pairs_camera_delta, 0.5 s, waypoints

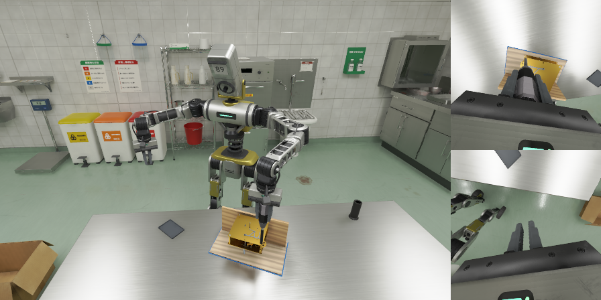R -400 60 1234, 1 90 44, -90 20 -38, 12. L 141 245 879, 0 91 42, -93 -15 33, 33. Base. Camera 1650, 0 -90 -44

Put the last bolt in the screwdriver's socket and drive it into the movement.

R: position x=+0 y=+0 z=+0 | L: position x=+0 y=+4 z=+2 rotation rx=-0.1 ry=+0.0 rz=+0.0 grip=-10 | base forward=+0 left=+0 turn_left=+0.0
